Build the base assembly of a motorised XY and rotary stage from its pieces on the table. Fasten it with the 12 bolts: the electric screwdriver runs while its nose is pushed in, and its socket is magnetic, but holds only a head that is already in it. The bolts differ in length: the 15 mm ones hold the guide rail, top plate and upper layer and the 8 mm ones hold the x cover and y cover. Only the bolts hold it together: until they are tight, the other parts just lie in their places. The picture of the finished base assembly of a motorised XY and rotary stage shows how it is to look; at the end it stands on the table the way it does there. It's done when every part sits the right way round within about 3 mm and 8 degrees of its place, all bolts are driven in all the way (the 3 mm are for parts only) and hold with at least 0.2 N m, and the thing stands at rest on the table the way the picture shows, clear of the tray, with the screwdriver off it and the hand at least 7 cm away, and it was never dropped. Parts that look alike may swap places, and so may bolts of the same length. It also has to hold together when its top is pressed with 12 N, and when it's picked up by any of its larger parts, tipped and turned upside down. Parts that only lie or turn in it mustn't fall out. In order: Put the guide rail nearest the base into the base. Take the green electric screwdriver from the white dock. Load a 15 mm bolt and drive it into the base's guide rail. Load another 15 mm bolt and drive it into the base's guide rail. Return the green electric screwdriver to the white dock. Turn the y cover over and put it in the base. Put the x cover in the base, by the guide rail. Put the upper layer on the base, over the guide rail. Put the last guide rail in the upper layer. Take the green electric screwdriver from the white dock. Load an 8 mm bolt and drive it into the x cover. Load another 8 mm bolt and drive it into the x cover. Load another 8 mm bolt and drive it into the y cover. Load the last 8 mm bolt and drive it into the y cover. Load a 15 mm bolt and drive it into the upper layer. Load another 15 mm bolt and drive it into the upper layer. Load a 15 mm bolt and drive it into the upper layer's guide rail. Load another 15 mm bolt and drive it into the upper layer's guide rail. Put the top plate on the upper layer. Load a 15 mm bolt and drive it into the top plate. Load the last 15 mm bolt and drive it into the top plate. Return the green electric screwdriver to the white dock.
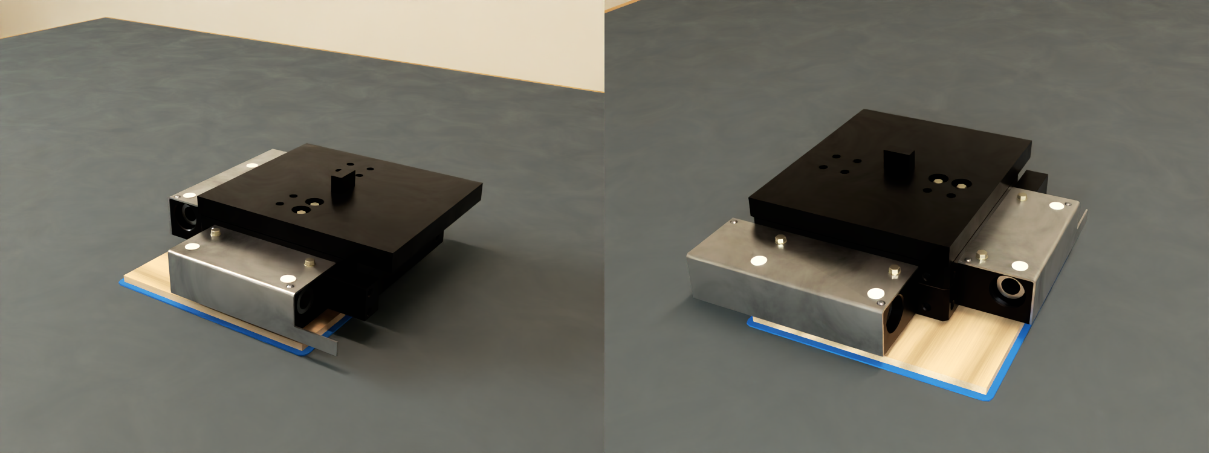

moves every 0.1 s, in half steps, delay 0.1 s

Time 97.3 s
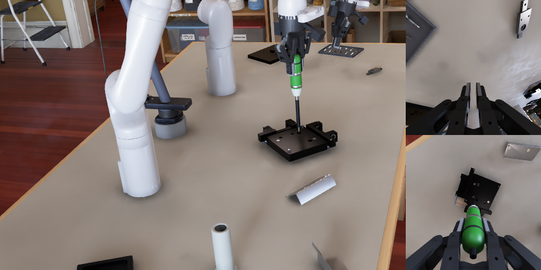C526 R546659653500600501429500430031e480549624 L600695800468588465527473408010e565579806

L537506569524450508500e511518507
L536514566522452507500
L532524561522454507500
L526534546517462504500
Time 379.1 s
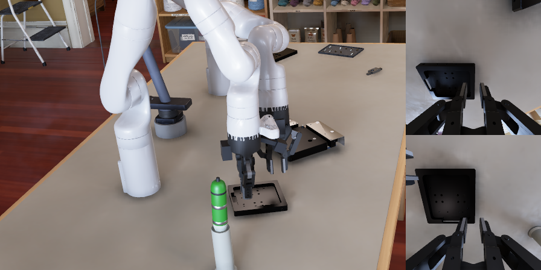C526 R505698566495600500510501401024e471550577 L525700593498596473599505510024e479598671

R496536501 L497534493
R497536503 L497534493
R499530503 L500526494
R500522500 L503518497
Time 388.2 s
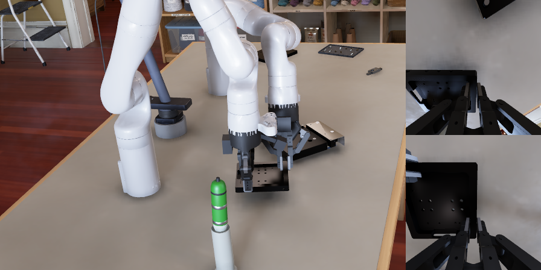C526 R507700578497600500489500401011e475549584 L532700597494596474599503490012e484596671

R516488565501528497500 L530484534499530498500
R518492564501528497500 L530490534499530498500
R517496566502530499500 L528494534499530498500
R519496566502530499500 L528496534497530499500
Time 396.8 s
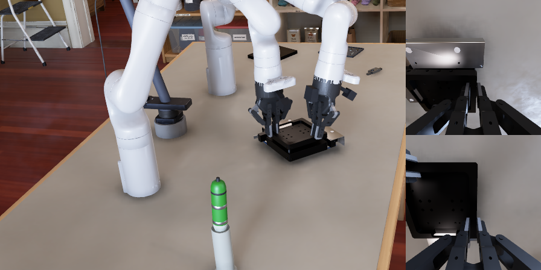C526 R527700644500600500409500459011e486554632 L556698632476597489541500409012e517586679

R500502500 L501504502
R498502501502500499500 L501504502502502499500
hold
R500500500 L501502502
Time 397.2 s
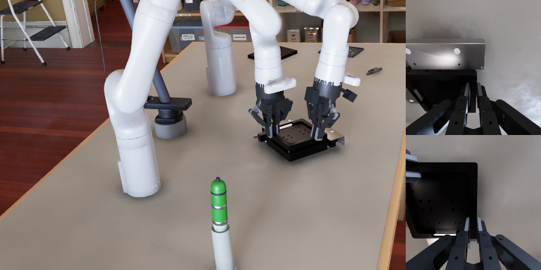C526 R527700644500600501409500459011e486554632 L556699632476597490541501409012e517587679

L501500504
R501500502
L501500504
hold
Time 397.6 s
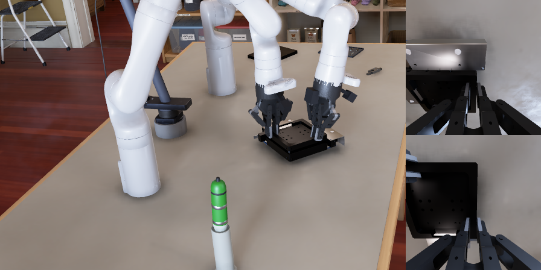C526 R527701644500600502409501459011e487554632 L556700633476597491541501409012e517587679

L501500502
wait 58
L501500502
L503500503501500502500
R500500500 L503502503
R500502500500500500500
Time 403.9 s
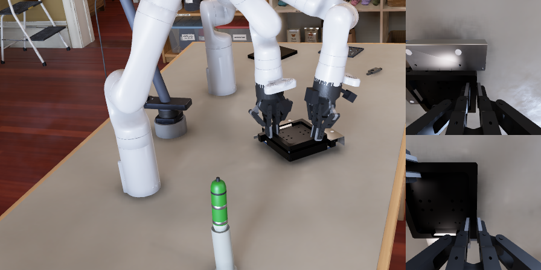C526 R527701644500600502409500459011e487554632 L557700633475596491541502409012e518587679

L503504503
R500502500 L503504503
R500502500 L503504503
R500502500 L503504501
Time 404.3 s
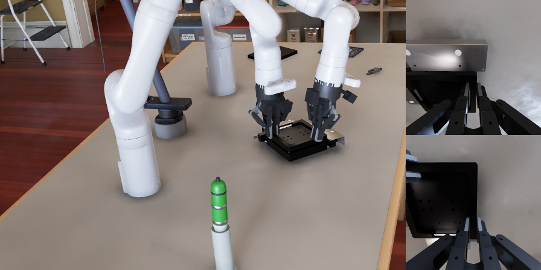C526 R527701644500600502409500459011e487554632 L557700633475596491541502409012e518588679

R500502500
hold
hold
hold
hold
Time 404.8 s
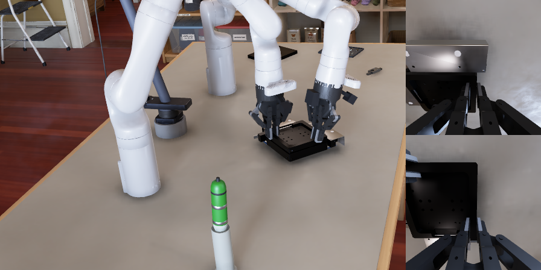C526 R527702644500600502409500459011e488555632 L557701633475596491541502409012e518588679

hold
hold
hold
hold
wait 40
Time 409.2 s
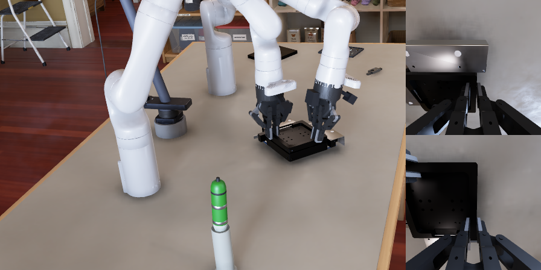C526 R527702644500600502409500459011e488555632 L557701633475596491541502409012e518588679

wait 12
L503500501
R500502500 L503502501
R500504500 L503504501
R500504500 L501506502
R500504500 L501504502
L501504502
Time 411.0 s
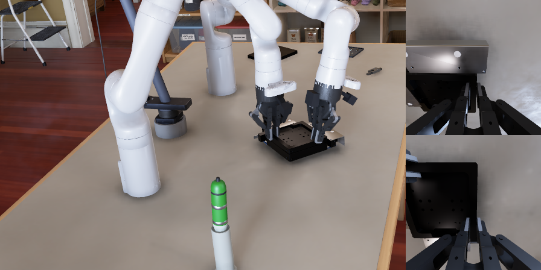C526 R527703644500600502409500459011e488555632 L557702633475596491541502409012e518588678

R502502499 L503504501
R502504499
L503504503
R500504500
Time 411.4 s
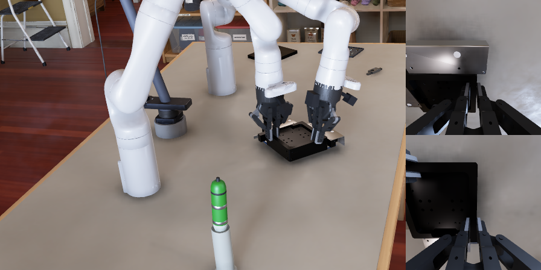C526 R527703644500600502409500459011e489555632 L557702633475596491541502409012e518589678

hold
hold
hold
hold
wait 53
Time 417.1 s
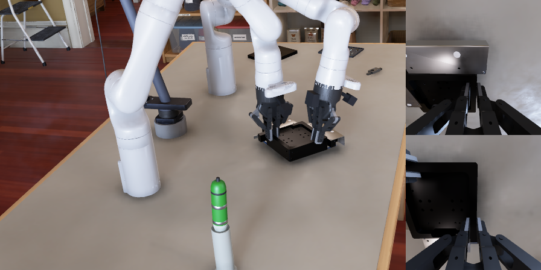C526 R527703644500600502409500459011e489555632 L557702633475596491541502409012e518588678

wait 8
R500502500 L503502503
R500500500500500500514 L503502503500500500514
R500500500500500500511 L503500503500500500510
hold
hold
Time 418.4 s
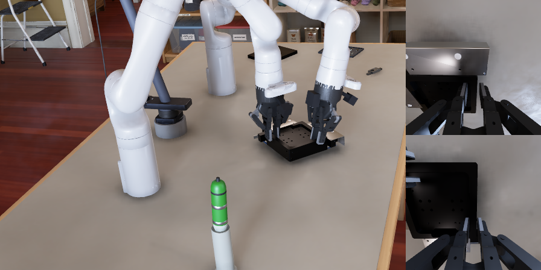C526 R527703644500600502409500459022e489555632 L557702633475596491541502409022e519588678

hold
L499500498
hold
hold
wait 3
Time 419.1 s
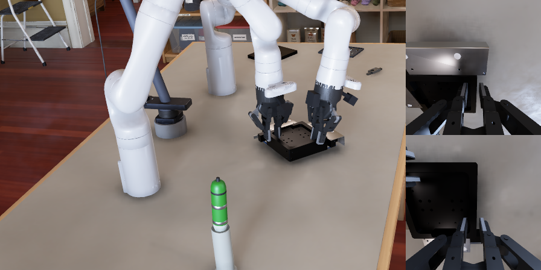C526 R527703644500600502409500459022e489555632 L557702633475596491541502409022e519588678

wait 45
R500498500 L500498500
R500494500 L500494500
R500484500 L500484500
R500472500 L500472500
R499456498 L501458504499504498500e504470522
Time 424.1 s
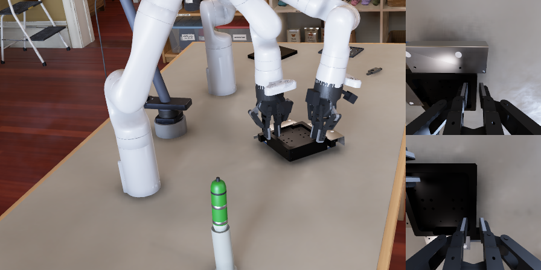C526 R527700644500600502409501459022e486554631 L557699633475596491541502409022e518587679

R498444490500498500528 L505450513499510498514
R494436472500494500500 L518446530496520495500e512454538
R485436450498492501500 L526454550493530494500
R479440429498488501500 L535468570491542493500e534446562
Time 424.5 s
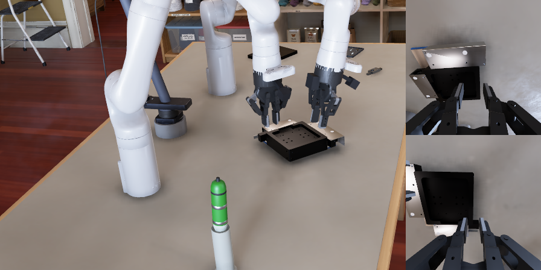C526 R526687639500600502410501456039e476548625 L560689639477597491528498404036e520578687

R474446414500486500500 L540482583491550493500e555444577
R474454403500486500500 L547492589491552493500e567448586
R474462399500486500500 L545496590490554491500e566456590
R474468399498488501500 L547502596492554490500e565462593
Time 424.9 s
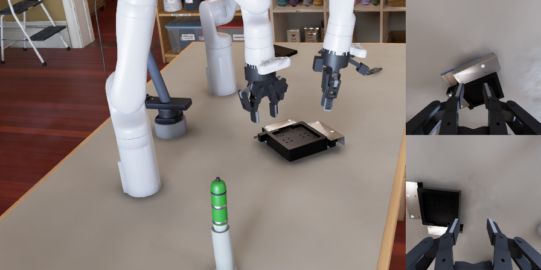C526 R520677620500600502415501447050e464542614 L569687657480598492491490401036e533567704

R472470397498488501500 L548504597492554490500e565470597
R469468396498486501500 L548504597493554492500e563476598
R468466394500486500500 L549504595493554492500e561484599
R469466396500486500500 L548500591491554493500e557488598
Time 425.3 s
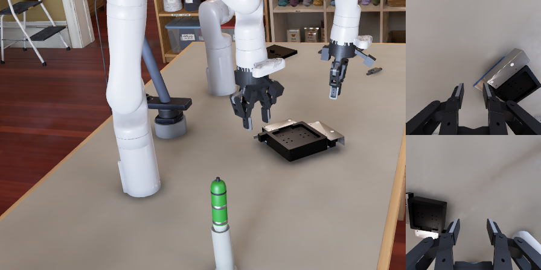C526 R515671601500600501420501440050e457541610 L578688674483598494457487411036e543563719

R471468396498486501500 L547500589493552492500e553494600
R473466395498488501500 L548502593493552494500e552500602
R474464397498488501500 L548504593495552493500e551508605
R476462402498488501500 L547506591495550493500e546514604
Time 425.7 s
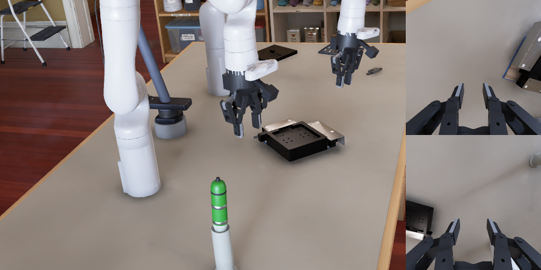C526 R508663577501600501427501432050e450540606 L589688696487599495423487438036e556561746

R476466409498488501500 L541506581495548493500e538516595
R477470410500488500500 L541506579496546495500
R475474413500488500500 L540504577496544495500
R474472414498488501500 L542500576496544495500
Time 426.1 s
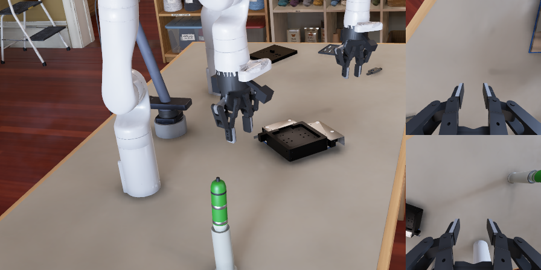C526 R504657560501600501433501426050e450540604 L596689710489599496407488465036e561564760

R474474414498490501500 L542500576498544494500
R477474412500490500500 L543500578498544494500
R476476415501490502500 L543500578499544496500
R478474419500488500500 L541500579499544496500
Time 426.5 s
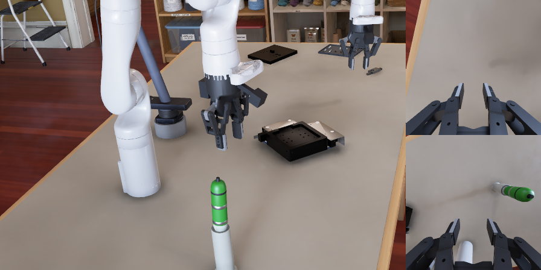C526 R499651542501600501439501421050e453541600 L605689726492600496400492497036e563565772

R475478422498490501500 L539502575499544496500
R475484422498490501500 L540504577500544494500e508520559
R477492423500490500500 L538506578500544496500e511530573
R479504429500490500500 L539506581500548496500e514546593
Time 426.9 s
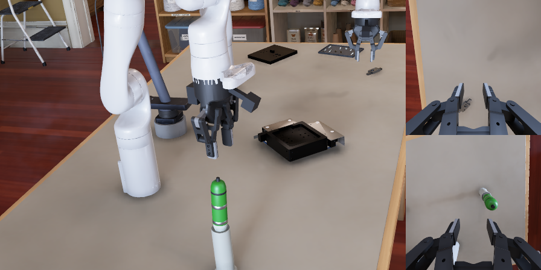C526 R493647526500600500446500416050e458542593 L613689742495600498404496529036e564568784

R483516438500492500500 L544506588499552496500e513560608
R491524460 L543510586500550494500e508558595
R494520479497498499500 L538520578500546496500
R498516494 L533530564500542496500
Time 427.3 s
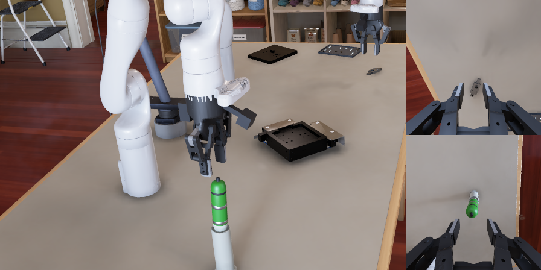C526 R490651515500600501450501414050e464545584 L622691760498600498421499561036e566579804

R498510501 L528538558501536497500
R501506502500500500500 L520542542501530497500
L513534523501518497500
R502500499 L506524511502508499500
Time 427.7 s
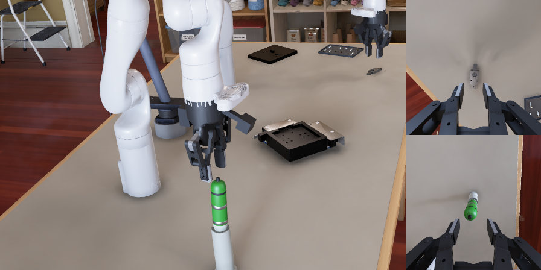C526 R490652515500600500450500413050e464546584 L627698770499600499438501578036e568587812

L503512503502502499500
hold
hold
hold
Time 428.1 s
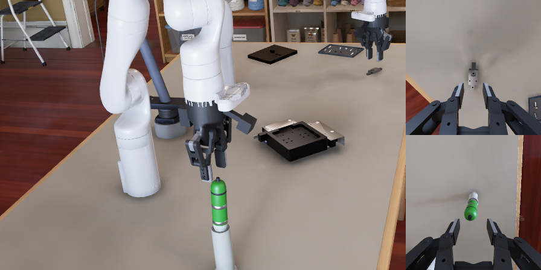C526 R490652515500600500450500413050e464546584 L628701771500600500439500580036e569589813

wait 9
L500502500
L500506500
L498512501500502500500
L498522501500506500500
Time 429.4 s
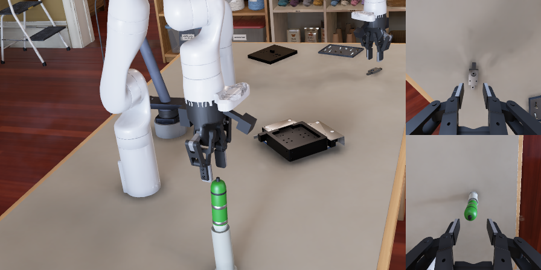C526 R490652515500600500450500413050e464546584 L628701771500600500439500579036e569589813

L500528500500506500500
L500530500500506500500
L499528498
L498524501
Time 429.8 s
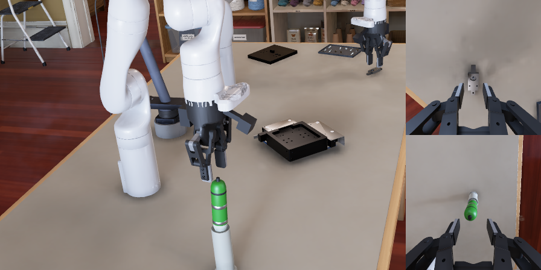C526 R490652515500600500450500413050e464546584 L628708771500600500443500582036e571592813

L499520498
L501512497
L499508498
hold
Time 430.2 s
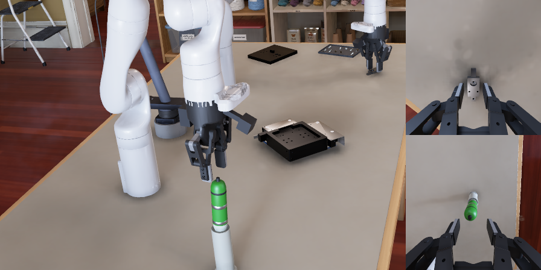C526 R490652515500600500450500413050e464546584 L628711771500600500443500582036e572594813

L500502500
hold
hold
L500500500500500500464
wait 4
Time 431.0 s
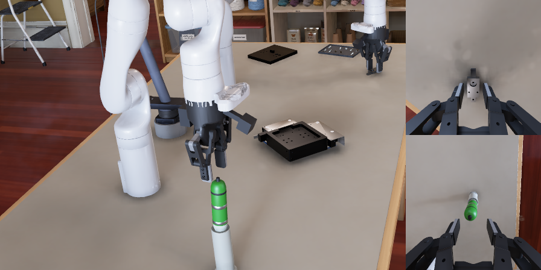C526 R490652515500600500450500413050e464546584 L628711771500600500443500582036e572594813

hold
hold
hold
hold
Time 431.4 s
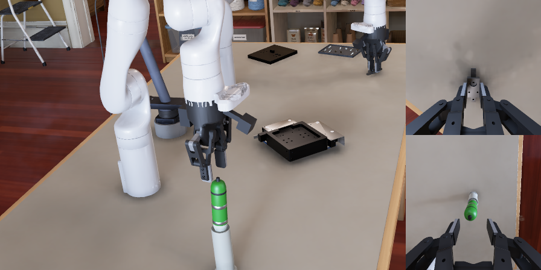C526 R490652515500600500450500413050e464546584 L628711771500600500443500582022e572594813

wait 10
L500498500
L500496500
L500490500
L502480499e493494505
L502466499
L499452496500496500500
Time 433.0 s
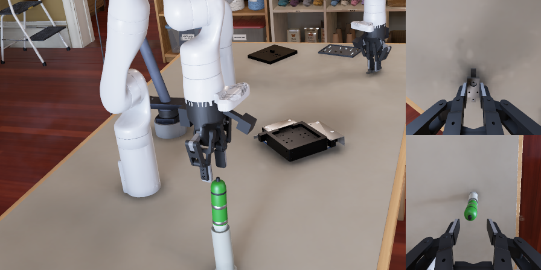C526 R490652515500600500450500413050e464546584 L628708771500600500443500582022e571593814

L491444488500490500500
L481442473500478500500
L468448456500466500500
L456458440500454500500e473422433
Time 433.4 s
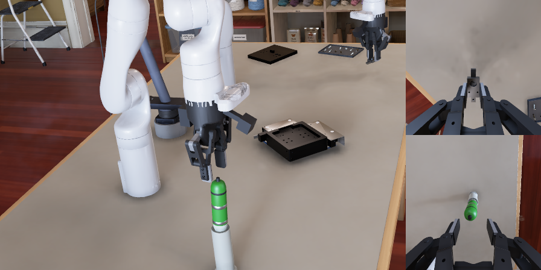C526 R490652515500600500450500413050e464546584 L625697767500600500434500575022e567583809

L448472430500448500500e469410403
L442480421500444500500e465412387
L442486420498444501500e464424383
L439488418498444501500e460434383
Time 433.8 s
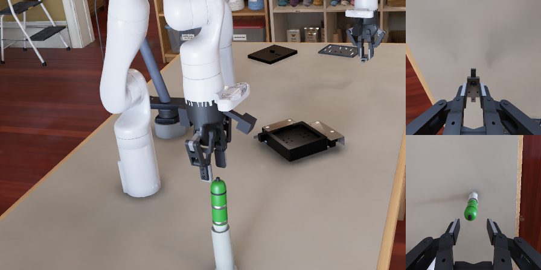C526 R490652515500600500450500413050e464546584 L616692754500600500413500549022e562569793

L438490416500444500500e455442382
L436490415500444500500e451450384
L436488417499444498500e447458388
L439486418499444498500e441466394
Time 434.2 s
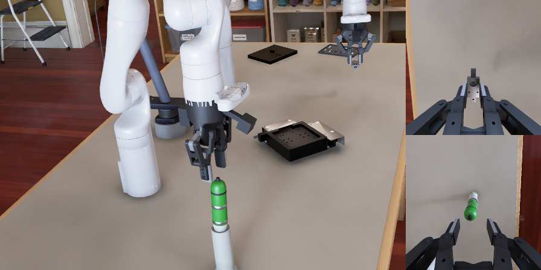C526 R490652515500600500450500413050e464546584 L601690735500600500400500505022e551555763

L439486418500444500500e440474399
L441490418500446500500e441482402
L443490419500446500500e440488409
L442492421500448500500e439492412
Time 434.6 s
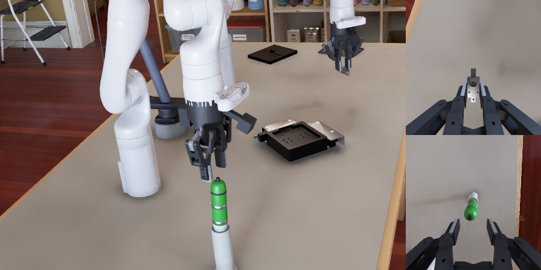C526 R490652515500600500450500413050e464546584 L590688720501600499405500470022e541552748

L442492421500448500500e434496416
L442492420500448500500e433500419
L443488419500448500500e428502423
L440490420500448500500e424508424
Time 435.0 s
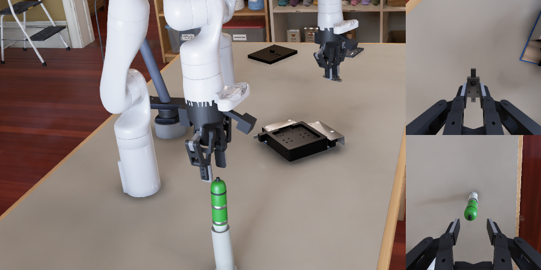C526 R490652515500600500450500413050e464546584 L579686704501600499423500436022e528551730

L438494421500446500500e420514424
L437496419500446500500e414520421
L438494416500446500500e408528422
L438492415500444500500e404536421
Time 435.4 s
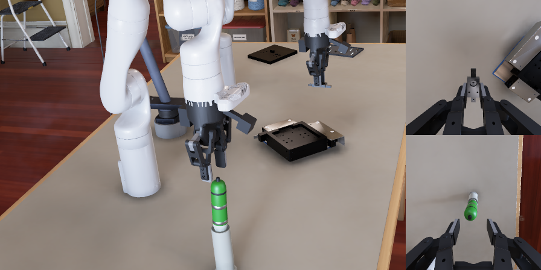C526 R490652515500600500450500413050e464546584 L565684685501600499459499409022e507554711

L440490416500444500500e399546421
L441492418500444500500e397558421
L439498418500444500500e397570421
L442506420501446502500e401584420
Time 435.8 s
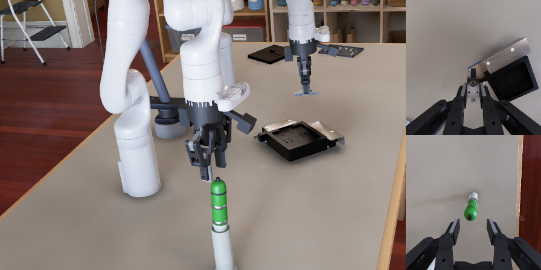C526 R490652515500600500450500413050e464546584 L552682668502600499499499400022e485565695

L447514424501448502500e414594426
L457526437498456501500
L468540455498466501500
L483544477498478501500
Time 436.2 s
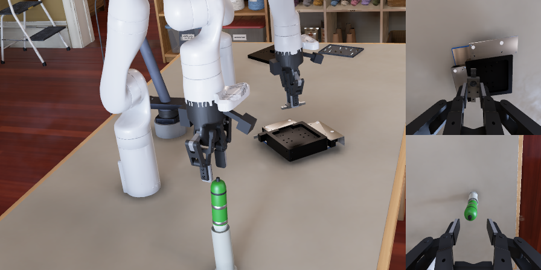C526 R490652515500600500450500413050e464546584 L542684655502600499531499405022e473578685

L492542490501488502500
L497538497
L500536500
L500528500
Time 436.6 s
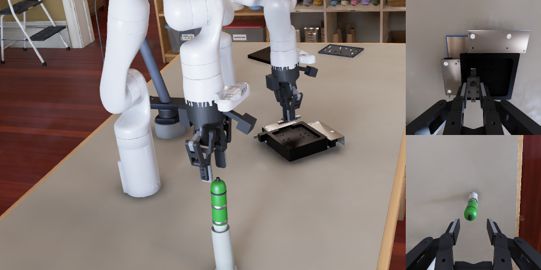C526 R490652515500600500450500413050e464546584 L540694651501600500541499409022e472585680

L501522502
L501514502
hold
L500502500
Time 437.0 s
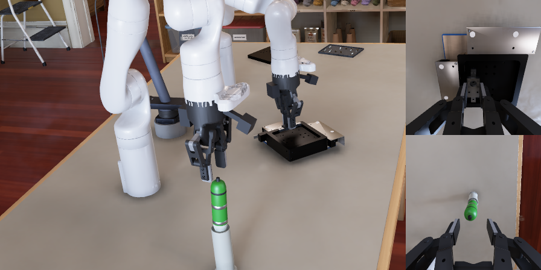C526 R490652515500600500450500413050e464546584 L540698651501600500541499409022e472586679

L500500500
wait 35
L497504499
L497508499
L497510499
